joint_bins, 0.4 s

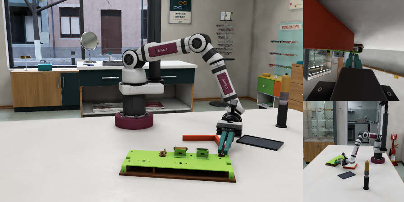R joints -48 71 84 -112 83 -51, 482 193 43, 77 -55 -32, 58 81 0, 6. Camera 1318 -231 385, -95 22 -20, 23 97 1

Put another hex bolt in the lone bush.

128 128 128 128 128 128 68
